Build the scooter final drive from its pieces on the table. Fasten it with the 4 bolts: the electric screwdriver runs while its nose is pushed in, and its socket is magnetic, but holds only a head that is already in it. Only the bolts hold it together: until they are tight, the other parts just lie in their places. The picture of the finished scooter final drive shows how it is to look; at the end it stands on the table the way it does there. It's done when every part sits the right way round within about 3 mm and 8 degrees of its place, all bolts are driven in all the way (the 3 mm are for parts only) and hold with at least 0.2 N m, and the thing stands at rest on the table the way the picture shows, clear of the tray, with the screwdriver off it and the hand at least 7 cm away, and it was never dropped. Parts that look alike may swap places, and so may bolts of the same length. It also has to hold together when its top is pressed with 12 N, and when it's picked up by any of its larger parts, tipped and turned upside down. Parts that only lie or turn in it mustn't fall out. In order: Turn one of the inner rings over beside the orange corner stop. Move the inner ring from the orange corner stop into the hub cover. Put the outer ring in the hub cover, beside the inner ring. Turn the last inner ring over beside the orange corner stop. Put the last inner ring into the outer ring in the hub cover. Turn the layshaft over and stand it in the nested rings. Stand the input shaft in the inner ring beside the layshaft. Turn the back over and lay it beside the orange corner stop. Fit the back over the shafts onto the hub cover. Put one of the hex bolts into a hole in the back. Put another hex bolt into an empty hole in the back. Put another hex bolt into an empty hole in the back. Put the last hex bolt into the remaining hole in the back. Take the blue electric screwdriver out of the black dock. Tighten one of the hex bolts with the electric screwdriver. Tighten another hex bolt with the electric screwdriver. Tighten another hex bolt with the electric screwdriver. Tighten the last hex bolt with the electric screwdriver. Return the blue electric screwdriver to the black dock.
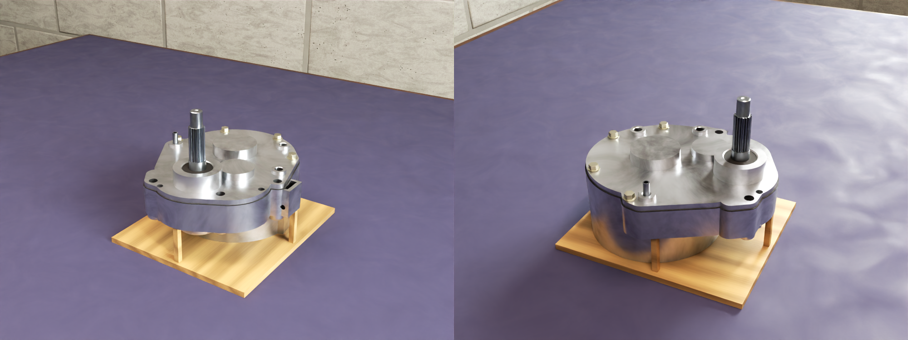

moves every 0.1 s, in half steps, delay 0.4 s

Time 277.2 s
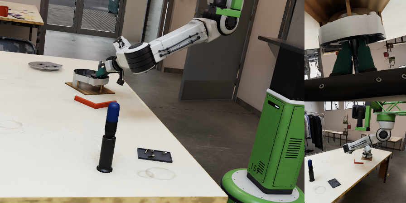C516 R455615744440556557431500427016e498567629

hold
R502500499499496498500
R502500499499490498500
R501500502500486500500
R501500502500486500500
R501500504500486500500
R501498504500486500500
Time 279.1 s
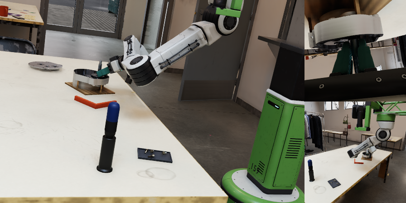C516 R455615745424557532461500408016e503581642

hold
R500500500
hold
hold
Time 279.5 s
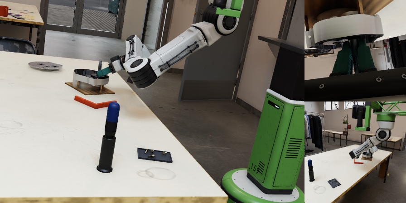C516 R455615746422556526469500405016e503584646

hold
R500500500500500500515
R500502500500500500514
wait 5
R504496499
R508494498
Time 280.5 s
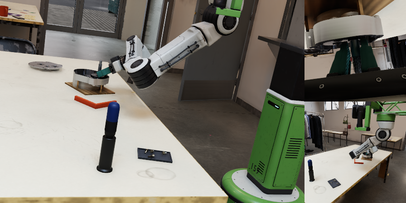C516 R455615746422556526469500405030e504584646

R515490496
R525484493
R538478489
R551472483e504498486
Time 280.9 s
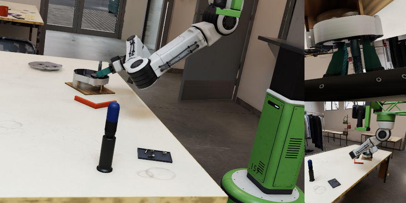C516 R456615745422556526469500405030e504584646

R559470481
R561472481
R551478483
R536484488
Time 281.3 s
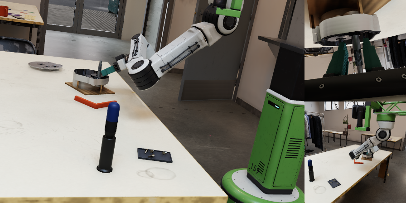C516 R463610743422556526468501405030e505584644

R519490495
R508496498
hold
hold
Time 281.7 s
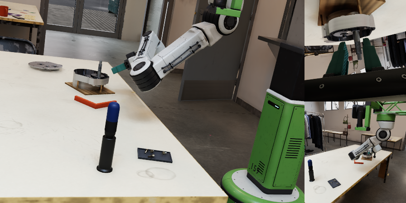C516 R473606740422556526468501405030e506585642

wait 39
B500496500
B499490500
B498484500
B497478500
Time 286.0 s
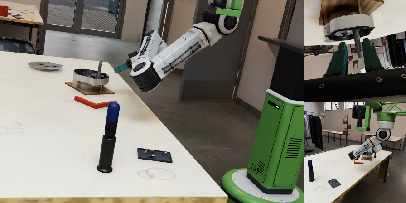C516 R475605739422556526469501405030e507585642

B497472500
B496467500
B495461500
B495456500
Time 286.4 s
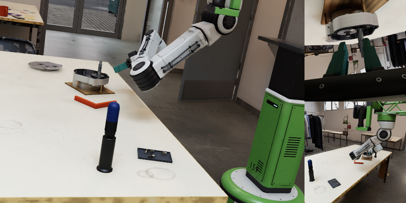C516 R474605745422556526469501405030e506585648

B495452501
B494448501
B493445500
B493443500
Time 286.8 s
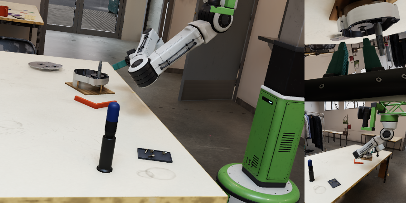C516 R472605757422556526469501405030e504585660

B493441500
B493440500
B493440500
B493441500
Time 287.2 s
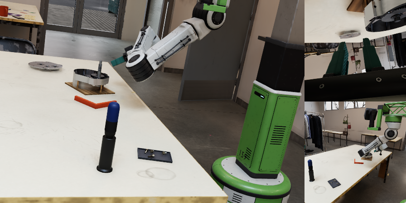C516 R468605780422556526469501405030e500585682

B493442500
B494443500
B494446500
B494450500
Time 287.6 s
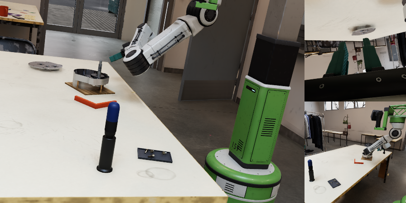C516 R464605805422556526469501405030e496585707

B494454501
B495458501
B496463500
B496468500
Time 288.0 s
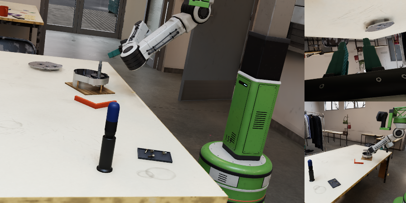C516 R459605832422556526469501405030e491585737

B497474500
B498480500
B499487500
B499493500
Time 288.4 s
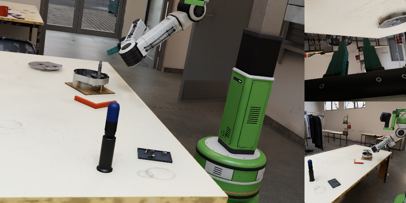C516 R456605848422556526469501405030e489585750

hold
hold
hold
hold
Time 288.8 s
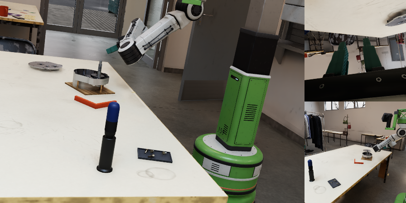C516 R455605857421556526469501405030e487585759

hold
hold
hold
hold
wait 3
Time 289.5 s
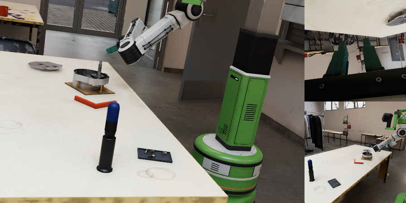C516 R455605857421556526469501405030e487585760

hold
R500500500500500500540
R493502496497500497540
R481502491493502491540
R466502483488502487540
R451504474482504482540
R439506469477506477540e466456491
R430506466472506475533
R427504465468508476500
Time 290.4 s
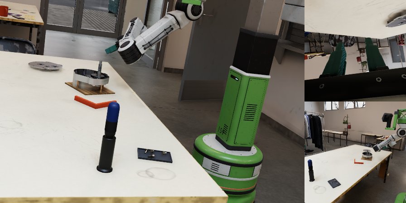C516 R452606856424560525468499405047e486583759

R427502463469510478500
R427500463467510480500
R427500463466510483500e459440516
R427500465466512485500
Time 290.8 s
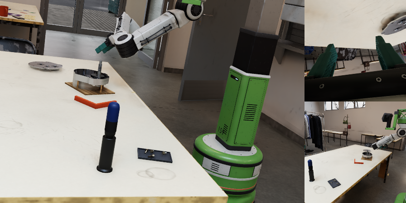C516 R439607849435575515464487408083e479574758

R427500463465512485500
R429502462465512487500
R429502464464514490500
R431500463465516493500
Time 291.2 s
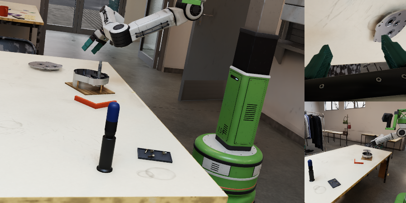C516 R426608843446584502456473415094e472565760

R434498465465516495500e476456534
R441498467468516497500
R451498474472514496500
R465498481480510497500
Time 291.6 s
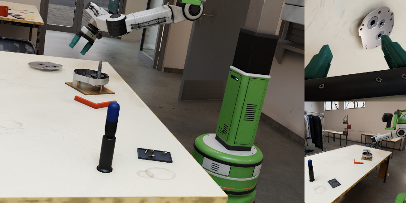C516 R409608834454587482443455431094e465553767

R478498488487506499500
R488498495
hold
hold
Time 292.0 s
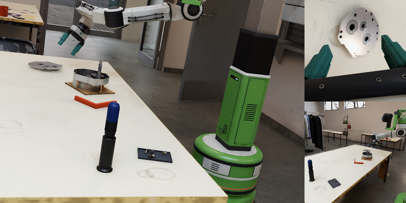C516 R397608828454583468435444448094e462547773

hold
hold
hold
hold
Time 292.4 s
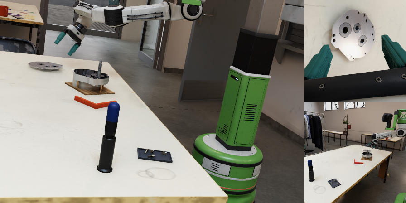C516 R395608827453582466434442452094e461547774

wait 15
R501500502497500503500
R499502504496500507500
R500502506491500513500
R500504508486500516500
R499506513483500521500
R498508515480500526500
R498510515479500529500
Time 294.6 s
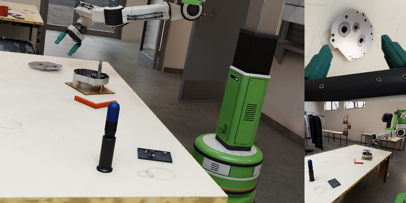C516 R394608827449578463437437453094e461547776

R499510517479500529500e500504550
R499510517479500529500
R499510517479500529500
R499516517479500527500
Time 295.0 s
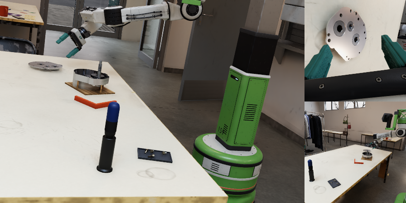C516 R394610830439565455448424461094e461548781

R498520515479500527500
R499526513480500526500
R498530509484500523500
R497530505488500516500
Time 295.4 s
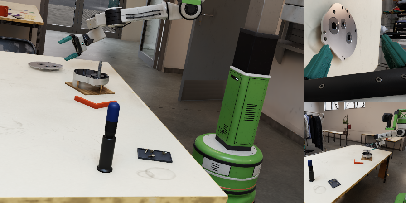C516 R394612833426541446467409476094e462551794

R496526501491500511500
R498520499494500508500
R500514500
R500506500
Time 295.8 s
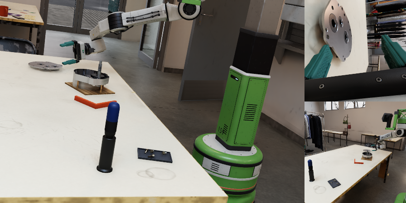C516 R393618835422523442482403486094e465556803

hold
hold
hold
hold
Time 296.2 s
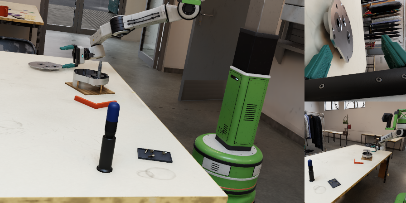C516 R393622835421517442486401490094e468561809

R500500500
R500502500
R500504500
R500504500
R500504500
R500504500
R502504499
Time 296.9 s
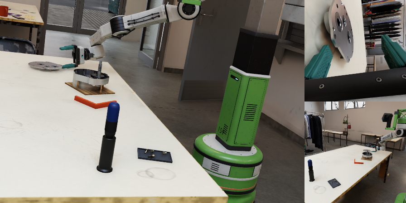C516 R393622835421517442486402490094e469561809

R502504499
R502506499
R500498500
hold
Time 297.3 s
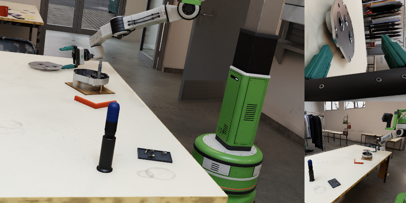C516 R392623835421517442486402490093e469562809

hold
hold
hold
hold
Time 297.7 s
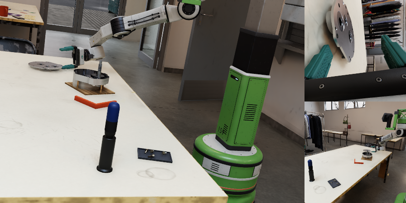C516 R392623836421517442486401490094e469562809

hold
R499500498
R496498495
R491498492
R485498490
R482498488
R482496487
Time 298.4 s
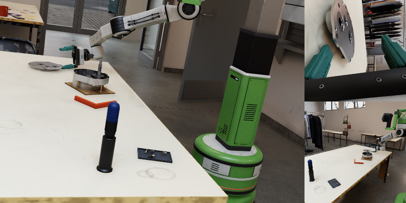C516 R392623835421517442486402490094e469562809

R482496487
R482500487
R487502489
R492500494
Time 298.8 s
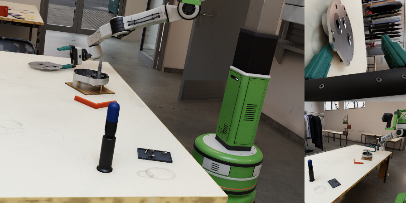C516 R389622833421517442486402490094e468562808

hold
hold
R500500500500500500460
R500500500500500500460
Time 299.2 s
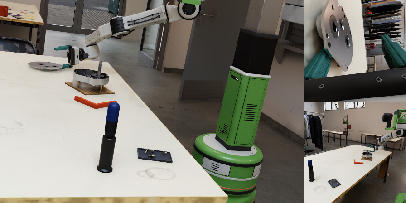C516 R386622830421517442486402490094e468562808

R500500500500500500460
hold
R500498500500500500460
R500498500500500500460
R500498500500500500460
R500498500500500500460
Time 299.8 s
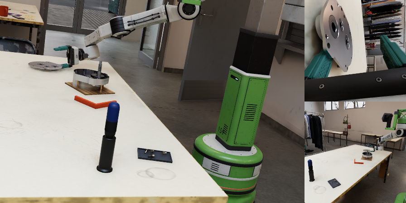C516 R386623830421517442486402490080e468562808

R500498500500500500460
R500498500500500500460
R502498499498500501464
hold
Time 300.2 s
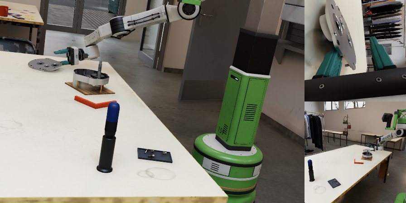C516 R385623830421517442486402490049e468562808

hold
hold
hold
R500494500
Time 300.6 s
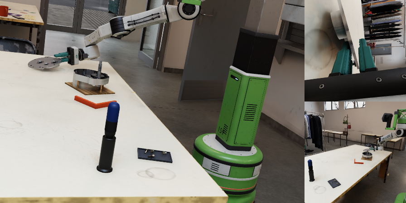C516 R386623830421517442486401490013e468562808

R500492500499500504500
R500494500
R500496500497500505500
hold
